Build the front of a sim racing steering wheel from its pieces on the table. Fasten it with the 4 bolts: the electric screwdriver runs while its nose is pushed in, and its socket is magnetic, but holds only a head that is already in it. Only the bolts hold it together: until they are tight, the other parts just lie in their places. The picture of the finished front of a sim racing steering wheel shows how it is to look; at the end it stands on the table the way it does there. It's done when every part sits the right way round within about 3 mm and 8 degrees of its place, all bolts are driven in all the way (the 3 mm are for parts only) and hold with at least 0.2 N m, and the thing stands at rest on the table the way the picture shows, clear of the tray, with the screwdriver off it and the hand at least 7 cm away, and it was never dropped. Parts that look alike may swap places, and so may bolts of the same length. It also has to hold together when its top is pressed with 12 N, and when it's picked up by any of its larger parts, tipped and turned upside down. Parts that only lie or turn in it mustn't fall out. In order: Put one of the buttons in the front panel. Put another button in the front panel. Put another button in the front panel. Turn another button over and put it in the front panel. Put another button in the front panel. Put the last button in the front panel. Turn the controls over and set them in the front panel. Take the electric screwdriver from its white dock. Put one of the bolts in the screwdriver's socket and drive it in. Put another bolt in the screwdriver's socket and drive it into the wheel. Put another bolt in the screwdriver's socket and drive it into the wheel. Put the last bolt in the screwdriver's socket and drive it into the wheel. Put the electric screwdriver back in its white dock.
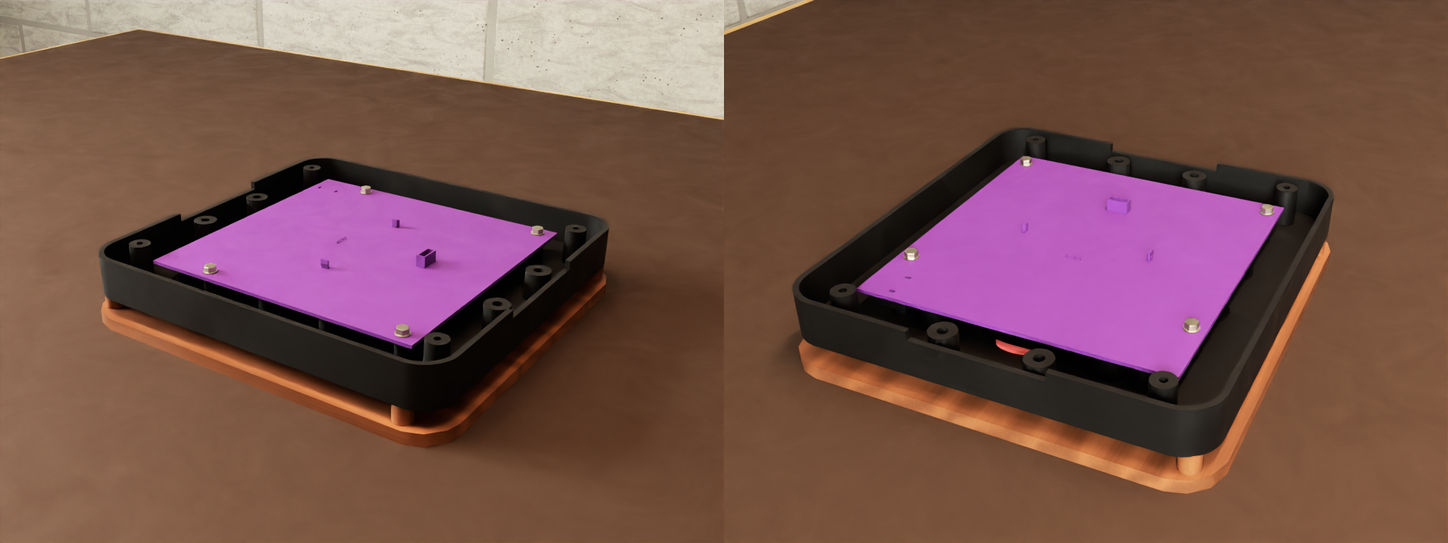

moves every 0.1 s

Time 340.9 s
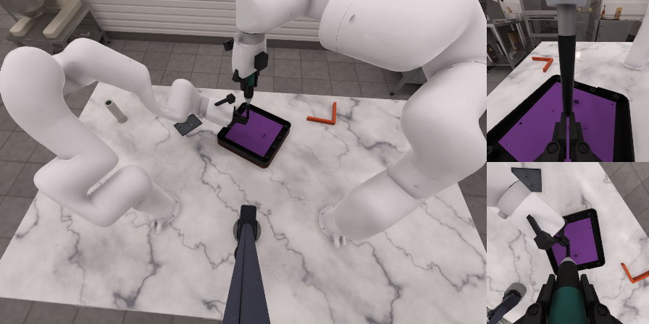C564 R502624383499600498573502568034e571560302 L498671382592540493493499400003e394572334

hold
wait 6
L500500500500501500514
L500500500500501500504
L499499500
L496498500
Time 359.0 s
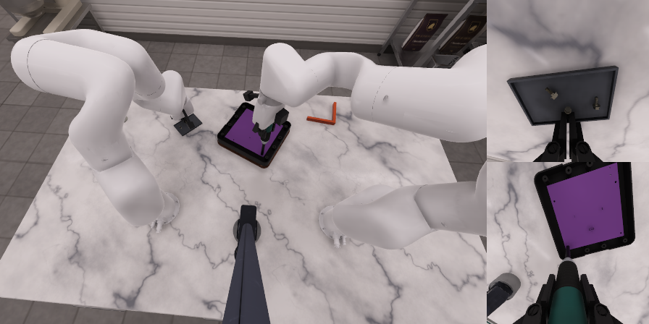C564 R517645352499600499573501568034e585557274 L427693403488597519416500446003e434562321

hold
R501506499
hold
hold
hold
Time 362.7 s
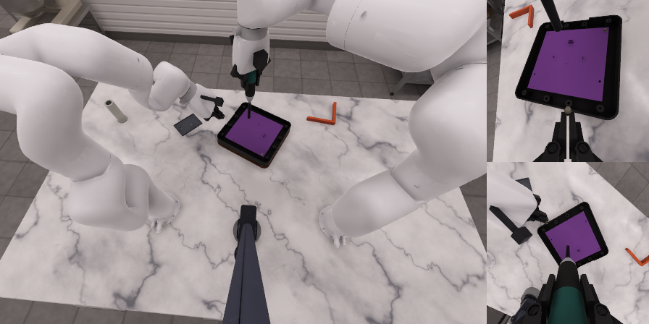C564 R503619380500600499586501551034e573559300 L474671389562579501470524408003e421558308

L527499491490493485500
L528498492490494485500
L528498493490494486500
L527498492489495486500e530507507
L525499492489495487500
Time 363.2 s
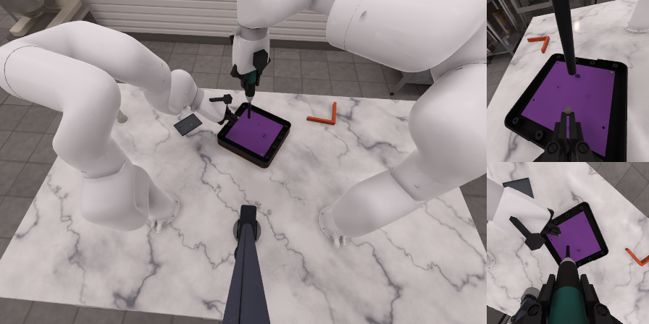C564 R503619380500600499586501551034e573559300 L489671384580560496486512402003e434560311

L523499493490496488500
L519500494492497490500
L513500496494498493500
L509499497496498495500
L504499499
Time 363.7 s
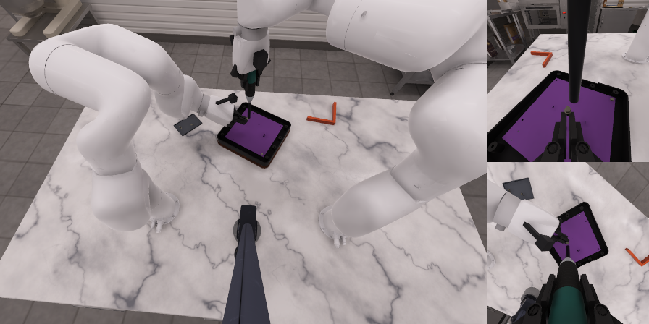C564 R503619380500600499586501551034e573559300 L498670382588547494492501400003e443563315

hold
hold
hold
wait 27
R500500501
R499501503
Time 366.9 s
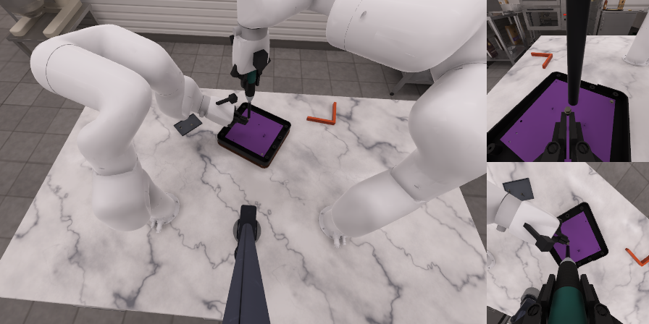C564 R503619380500600499586501551034e573559300 L498670382589546494493500400003e443563315

R498503504
R498504505
R499504503
R499503502
R499501501
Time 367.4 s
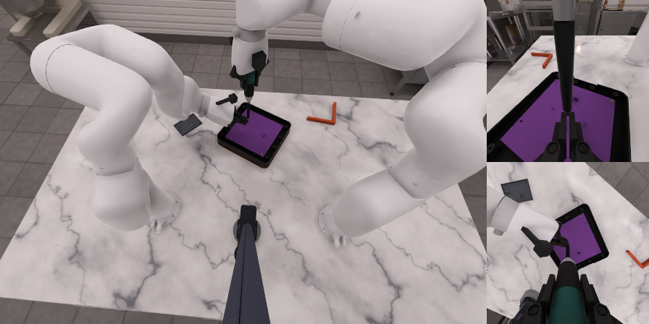C564 R502621382500600499586501551034e572560302 L498670382589546494493500400003e443563315

R500501500
hold
hold
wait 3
R500500500
R500500500500501500500
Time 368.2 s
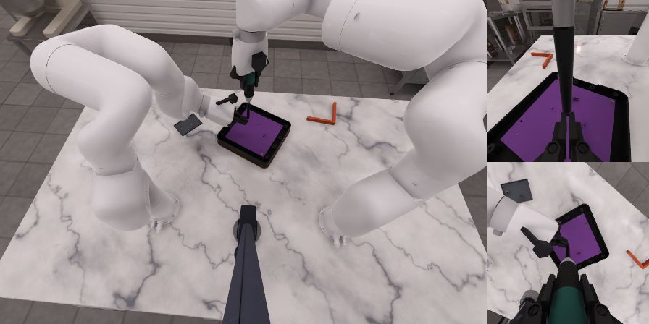C564 R502622382500600499586501551034e572560302 L498670382589546494493500400003e443563315

R500501500500503500500
R500501500500506500500
R500501500500510500500 L500499500
R501501500500513500500
R501501500500515500500
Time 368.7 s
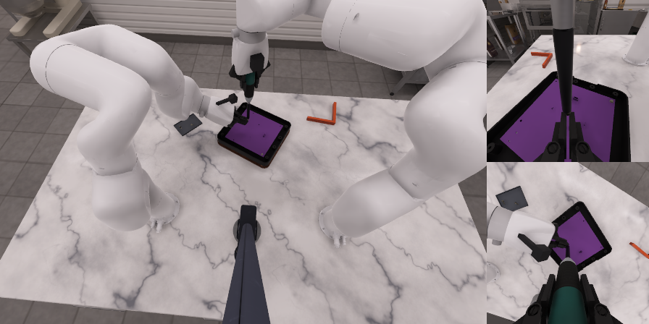C564 R502622382499600499593501536034e572560302 L498670382589546494493500400003e443563315

R501501500500517500500
R500501500500518499500
R500500500500518499500
R500500499500517500500
R501500500500517500500
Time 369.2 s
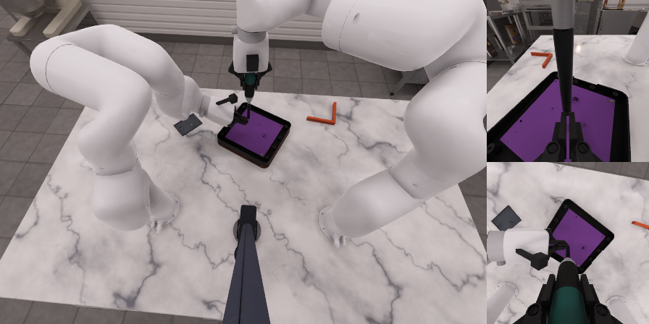C564 R503622382500600499600501504034e572560302 L498670382589546494493500400003e443563315

R500500500500518500500
R500500500500518500500
R501500500500517500500
R501500499500517500500
R501500500500518500500
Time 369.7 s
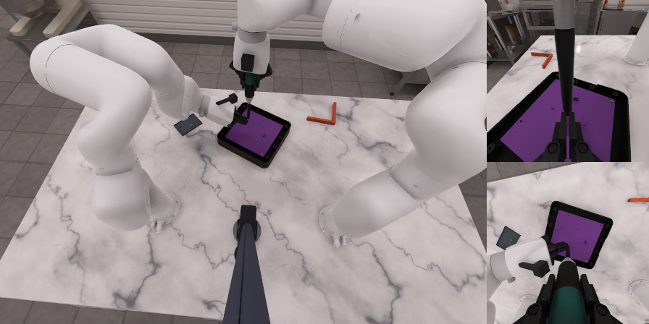C564 R503622382499600499596501472034e572560301 L498670382589546494493500400003e443563315

R501500500500518500500
R500500500500517499500
R500500499500517499500
R500500499500517499500
R501500500500517500500
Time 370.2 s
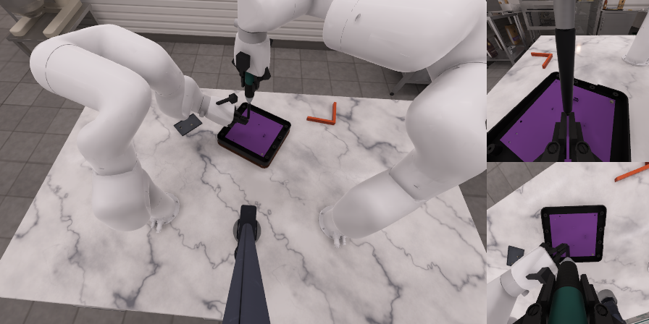C564 R503622382499600499582500443034e572560301 L499670382589546494493500400003e443563315

R501500500500518500500
R501499499500518500500
R500500499500517499500
R500500500500515499500
R500500500499514500500
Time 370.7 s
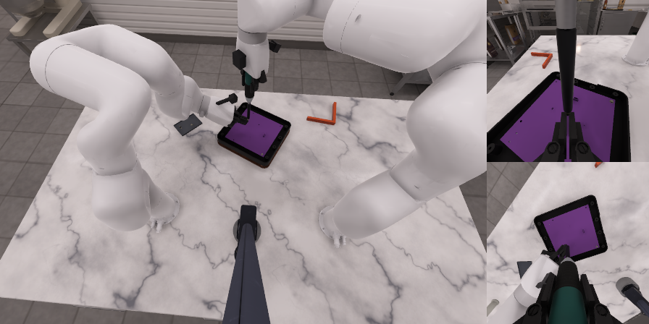C564 R503622382499600500563500422034e572560300 L498670382589546494493500400003e443563315

R501500500500511500500
R500500499500507500500
hold
R500500500
hold
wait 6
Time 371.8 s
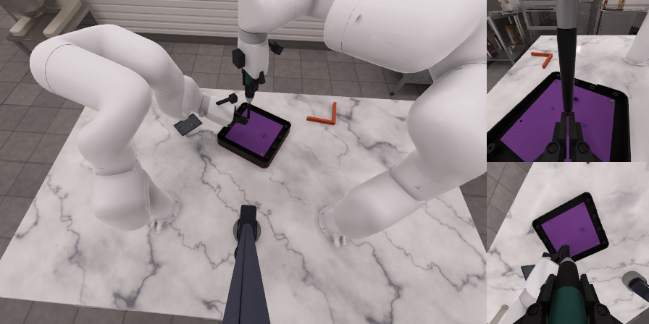C564 R503622382499600499554500416034e573559300 L498670382589546494493500400003e443563315

R500500500500498500500
R500500500500494500500
R501500500500490500500
R501499500500487500500
R500499500500485499500
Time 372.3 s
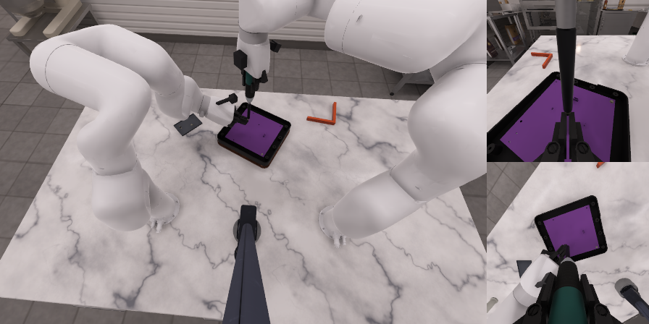C564 R503622382498600500567501425034e573559300 L499670382589546494493500400003e443563315

R500500500500483499500
R500500500499482500500
R500500500499482500500
R499500500500483500500
R499500499500483500500
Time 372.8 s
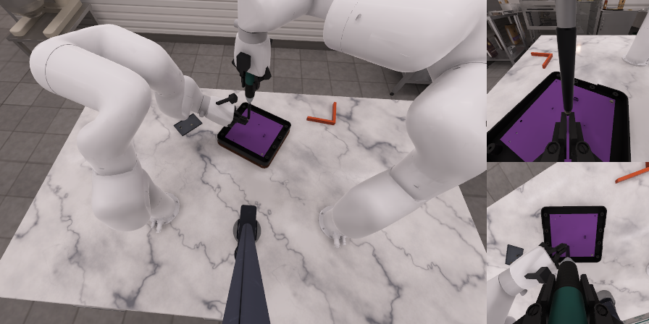C564 R503622382499600499587500450034e572560301 L498670382589546494493500400003e443563315

R500500500500482500500
R500500501500483500500
R500501501500483500500
R500500501500483500500
R500500501500483500500
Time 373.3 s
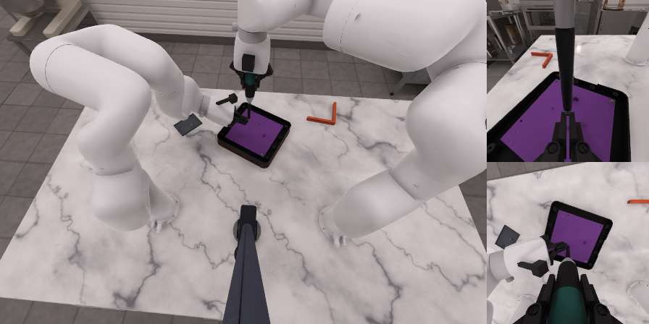C564 R503622382500600499598500480034e572560301 L498670382589546494493500400003e443563315

R499500500500482500500
R499500500500482500500
R499500500500483500500
R499500500500483500500
R499500500500482500500
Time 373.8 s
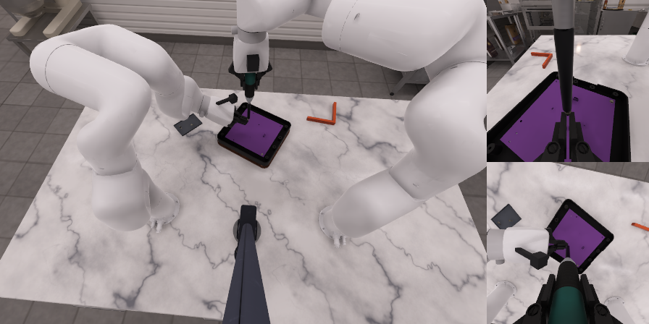C564 R503622382500600499599500513034e572560301 L498670382589546494493500400003e443563315

R499500500500483500500
R499500500500483500500
R500500500500482500500
R500500500500484500500
R500500499500487500500
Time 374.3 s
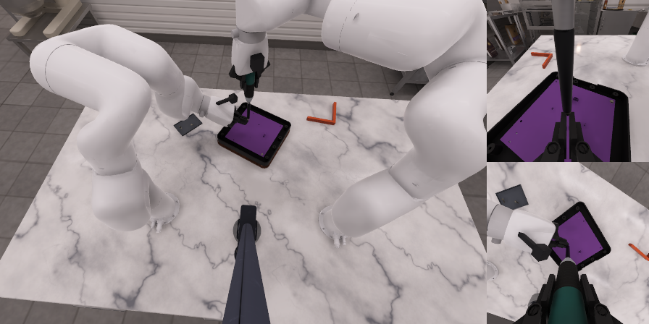C564 R502622382500600499591500542034e572560302 L498670382589546494493500400003e443563315

R500500500500490500500
R500500500500493500500
hold
R501499500500499500500
hold
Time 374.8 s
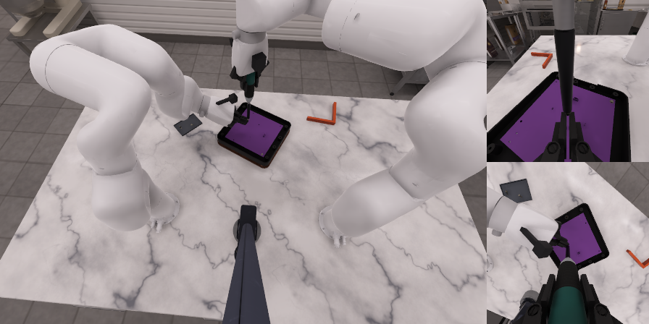C564 R503622382500600499586500550034e572560302 L498670382589546494493500400003e443563315

hold
R500500500
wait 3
R500498500
R500496500
R500493498
R500491497
R499492495
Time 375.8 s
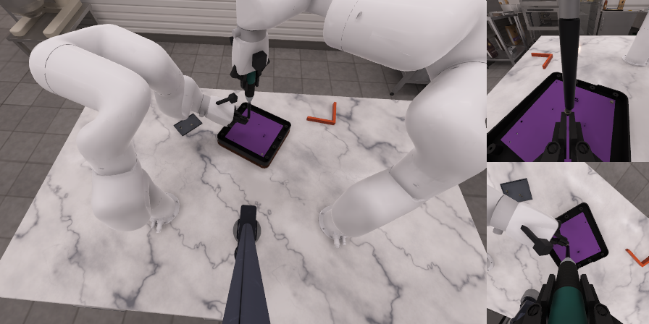C564 R503620381500600499586500550034e573560301 L498670382589545494493500400003e443563315

R500494495
R500497495
L500501500
hold
hold
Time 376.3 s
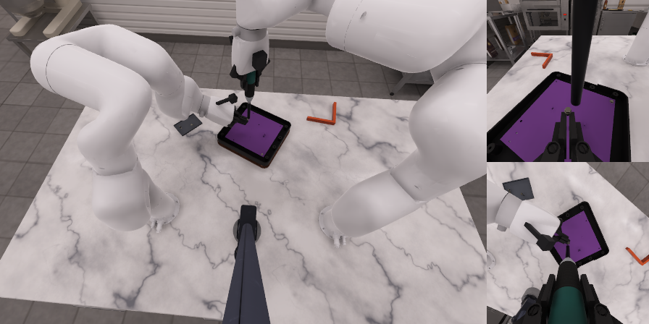C564 R503619379500600499586500550034e573559300 L498670382589546494493500400003e443563315

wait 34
R500499501
R500501504
R500503506
R500505506
R499504504501500500500
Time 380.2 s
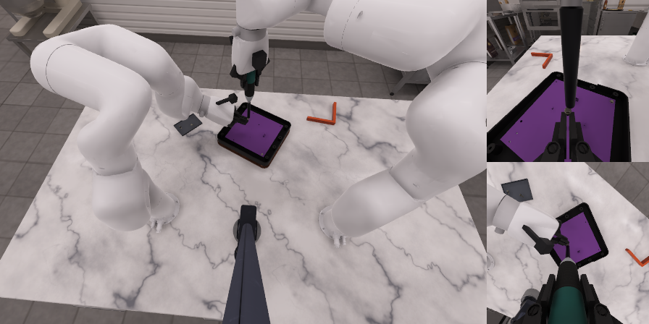C564 R503620381500600499586500550034e572560301 L498670382589546494493500400003e443563315

R500504502
R500502500
R500500500
hold
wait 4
R500500500
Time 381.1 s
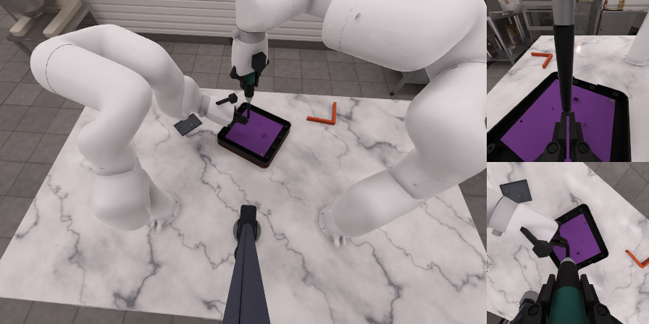C564 R502622382500600500586500550034e572560301 L498670382589546494493500400003e443563315

R500501500500501500500
R500501500500502500500
R500501500500505500500
R500501500500509500500 L500499500
R501501500500512500500
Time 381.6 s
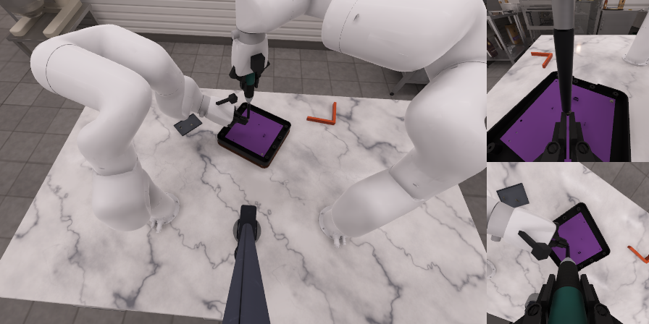C564 R502622382500600500591500541034e572560301 L498670382589546494493500400003e443563315

R501500500500515500500
R501500500500517500500
R500501500500518500500
R500501500500517500500
R500500500500517500500
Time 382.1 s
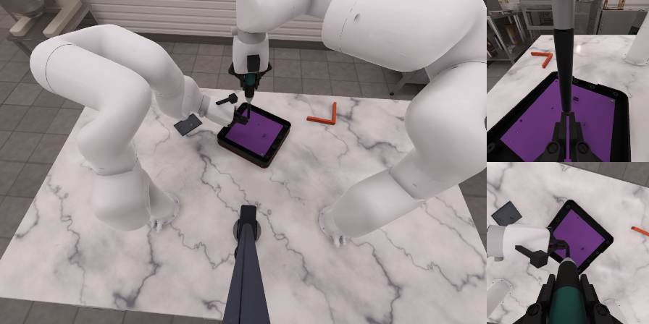C564 R503622382500600500599500515034e572560301 L498670382589546494493500400003e443563315

R501500500500517500500
R501500500500518500500
R501501500500518500500
R500501500500517500500
R500500500500517499500
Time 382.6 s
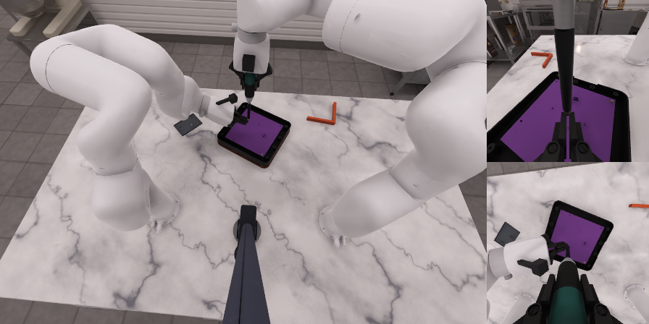C564 R503622382500600499598500479034e572560301 L498670382589546494493500400003e443563315

R500500500500517499500
R501500500500517500500
R501500500500517500500
R501500500500518500500
R500500499500517500500
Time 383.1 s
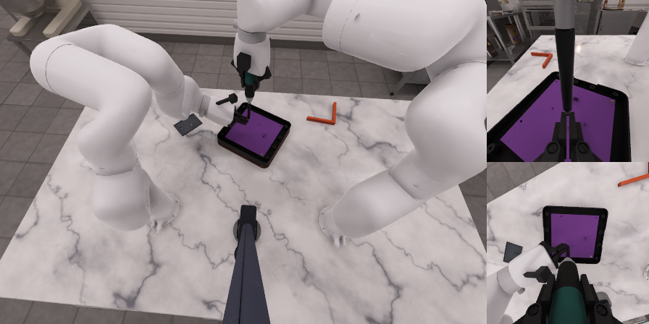C564 R503622382500600499586500449034e572560301 L498670382589546494493500400003e443563315

R501500499500517500500
R500500499500518499500
R500500500500518499500
R500500500500517500500
R501500500500516500500
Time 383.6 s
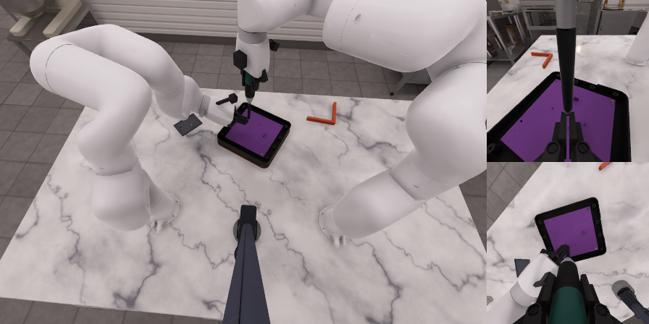C564 R503622382499600499566500425034e572560301 L498670382589546494493500400003e443563315

R501500499500514500500
R500500499500511500500
R500499500500507500500
R500500500500504499500
hold
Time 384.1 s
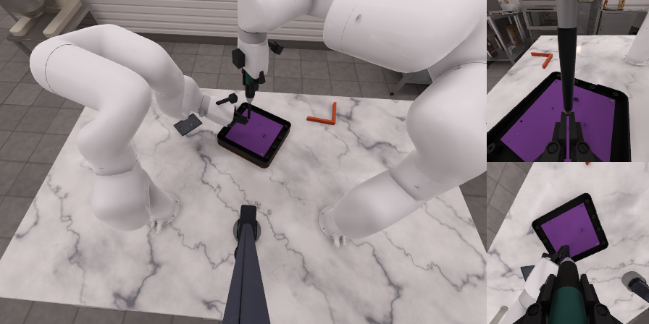C564 R503622382500600499553500415034e572560300 L498670382589546494493500400003e443563315

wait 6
R500499500500499500500
R500500500500498500500
R500499500500495500500
R499499500500491500500
R499499501500487500500
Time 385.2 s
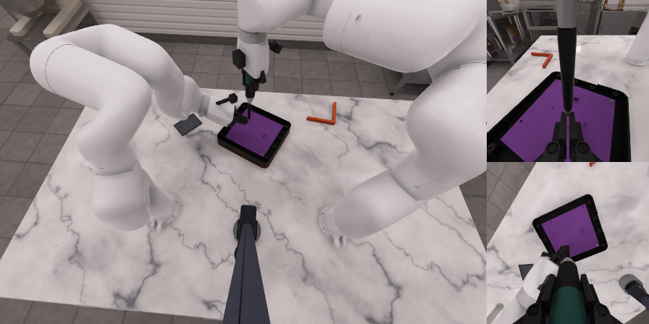C564 R503622382500600499558500418034e572560300 L498670382589546494493500400003e443563315

R498500501500484500500
R499500500500483500500
R499500500500483500500
R499499500500482500500
R500499500500483500500
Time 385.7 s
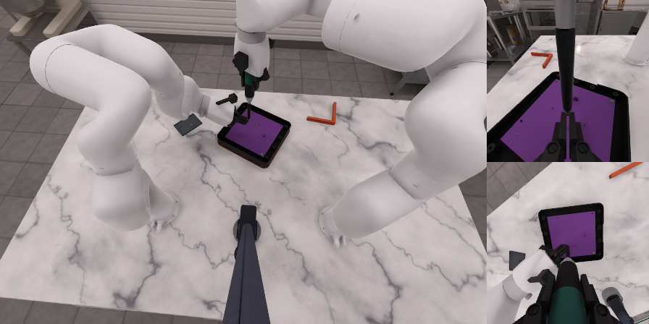C564 R503622382500600499581499442034e572560301 L498670382589546494493500400003e443563315

R500500500500482501500
R500500500500482501500
R500500500500483500500
R500500500500483500500
R500500501500483500500
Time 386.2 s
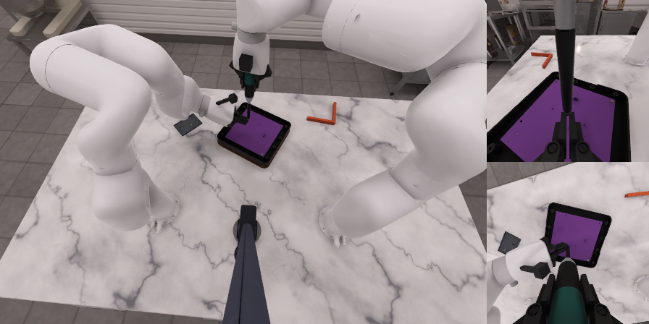C564 R503622382500600500596500471034e572560301 L498670382589546494493500400003e443563315

R500500501500483500500
R499500500500482499500
R499501500500482499500
R500501500500483500500
R500500500500483500500
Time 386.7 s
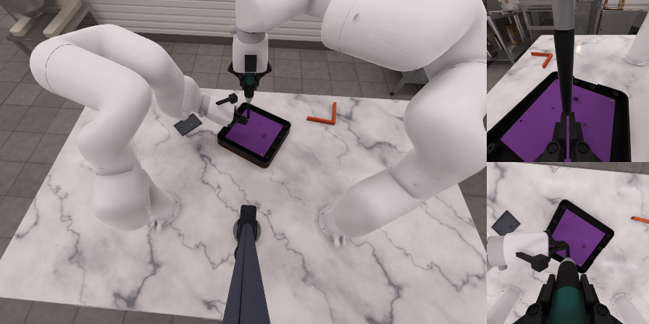C564 R502622382500600499600500503034e572560302 L498670382589546494493500400003e443563315

R500500500500483500500
R499500500500483500500
R499500500500483500500
R499500500500483500500
R500499499501483500500
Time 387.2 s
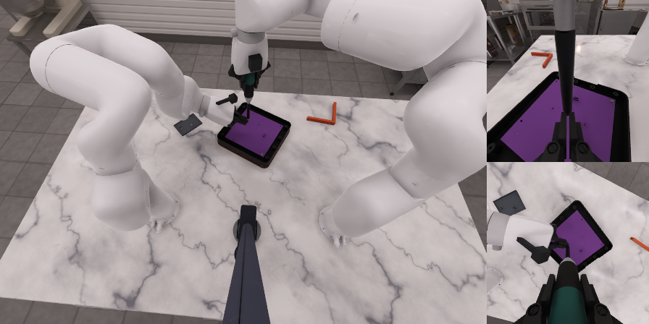C564 R502622382500600499594500534034e572560302 L498670382589546494493500400003e443563315

R500500500501486500500
R500500500500489500500
R500500500500493500500
R500499500500496500500
R500500500
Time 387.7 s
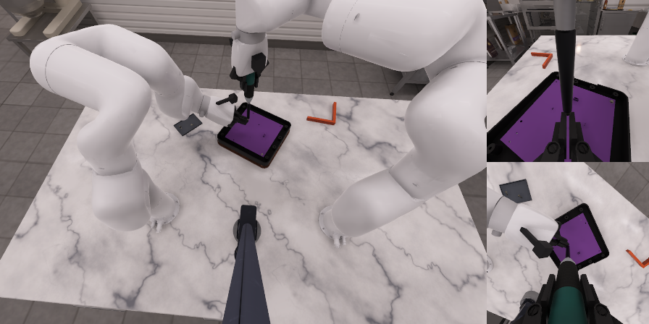C564 R504620382500600500587500550034e573558301 L500668382589546494493500400003e444561314

R500500500
hold
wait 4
R500499500
R500496500
R500494499
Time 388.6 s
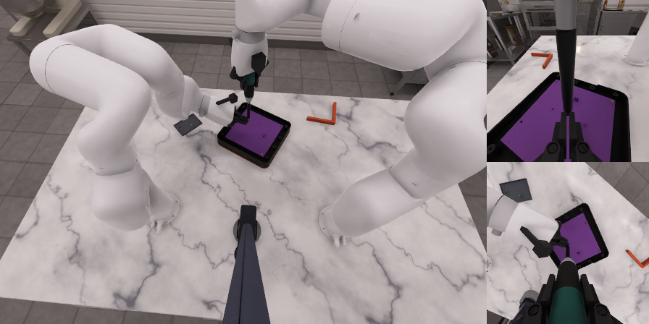C564 R502622382500600499586500550034e572560302 L499670382589545494493500400003e443563315

R501492498
R502492497
R502493496501500501500
R502496497
L500501500
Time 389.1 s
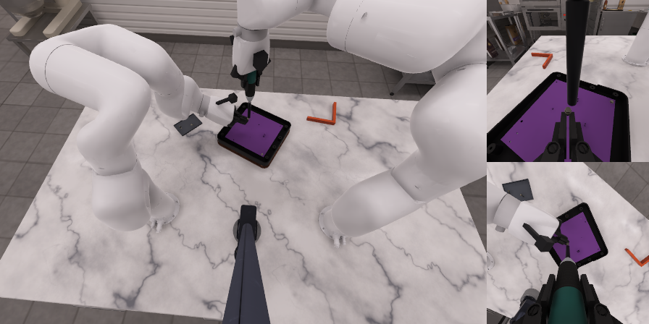C564 R503619380500600500586500551034e573559299 L498670382589546494493500400003e443563315

hold
hold
hold
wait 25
R499502501
R498505503
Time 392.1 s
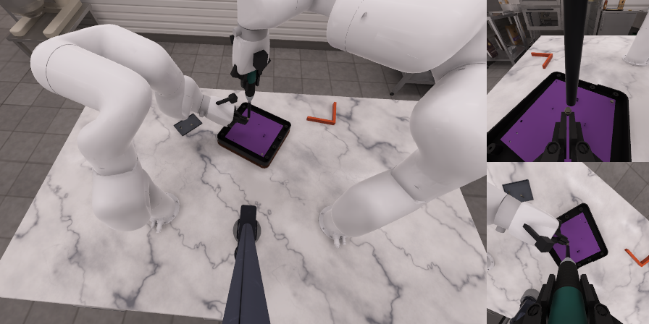C564 R503619380500600500586500550034e573559299 L498670382589546494493500400003e443563315

R498507502
R499504501
R499501500
R500500500
hold
hold
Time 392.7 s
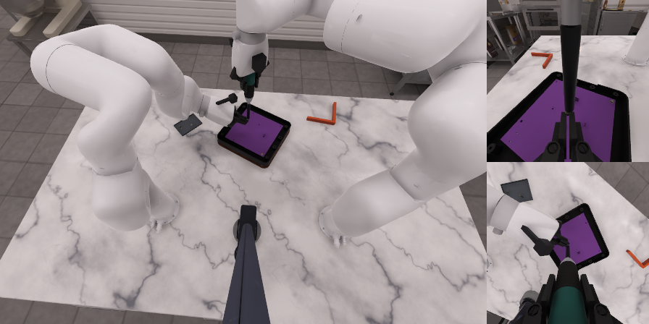C564 R502622381500600500586500550034e573559300 L498670382589546494493500400003e443563315

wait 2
R500500500
R500500500500501500500
R500501500500502500500
R500501500500504500500
R500501500500508500500
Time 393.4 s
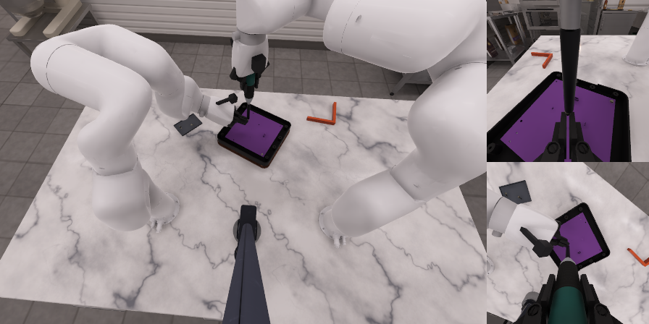C564 R502622381500600500589500546034e573559300 L498670382589546494493500400003e443563315

R500501500500512500500 L500499500
R500501500500515500500
R501500500500516500500
R501500500500517500500
R501501500500518500500
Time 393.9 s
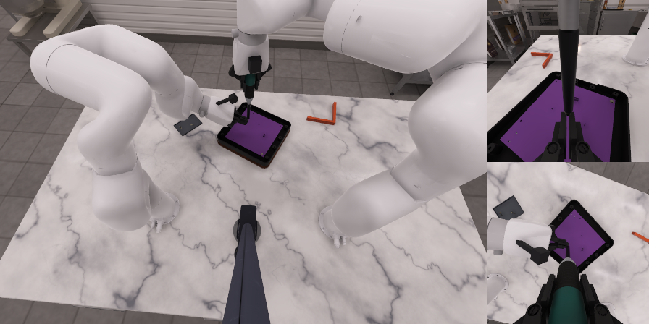C564 R503622381499600500598501519034e573559300 L498670382589546494493500400003e443563315

R500501500500518500500
R500500500499517500500
R500499500499517500500
R500498499499517500500
R500499499499517500500
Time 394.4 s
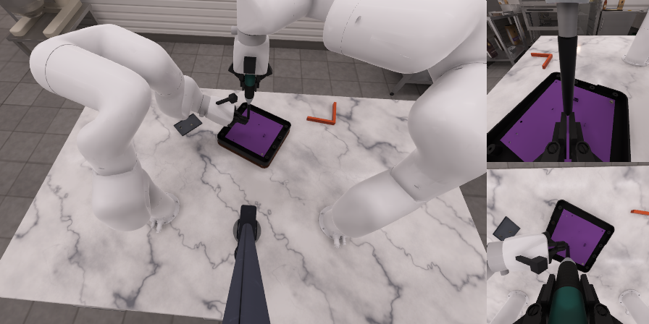C564 R503623381499600501599501487034e573559300 L498670382589545494493500400003e443563315

R500500499499518500500
R500501500499518500500
R500501499499517499500
R500501499499517499500
R501501499499517500500
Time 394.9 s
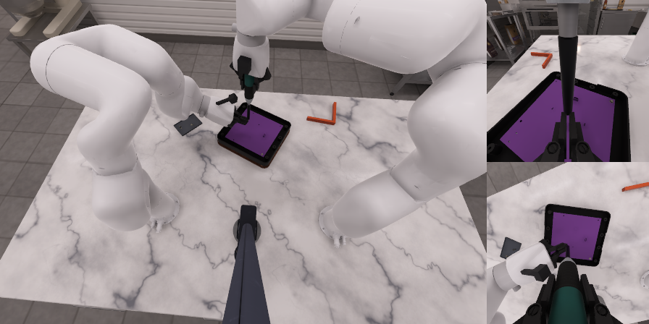C564 R503623381500600501590500456034e573559300 L498670382589546494493500400003e443563315

R501501500499518500500
R501500500499518500500
R500500499499517500500
R500501499499517500500
R500501499499517500500
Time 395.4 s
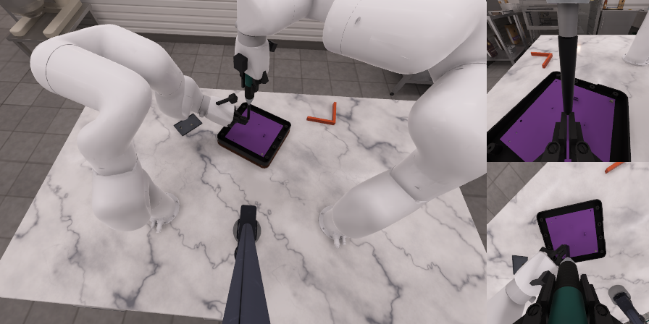C564 R503623381500600501571501430034e573559300 L498670382589546494493500400003e443563315

R500500499499516500500
R500500500499515500500
R499498501500512501500 L500501499
R500499500500499500500 L500500500
hold
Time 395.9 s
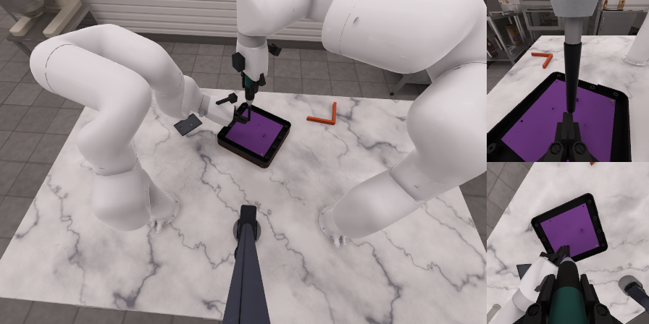C564 R503624381500600499561499421034e572559300 L498670382589546494493500400000e443563315

hold
hold
hold
R500499500
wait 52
L498500500
L495500500500500500514
L490500501500500500510
